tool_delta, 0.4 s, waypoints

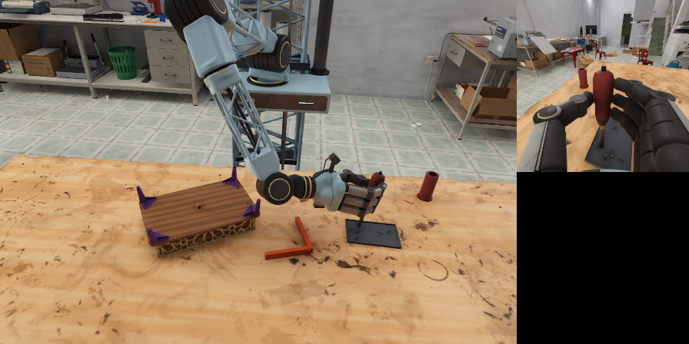R 317 562 757, 97 16 19, 19 3 -98, 29, tips 0 -27 175, 30 25 177, 0 26 177, -30 24 178. Camera 702, 1 56 83, 100 -2 0

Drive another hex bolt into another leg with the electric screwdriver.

R501497505500500500485t500520493i500488496m500489496r500491497
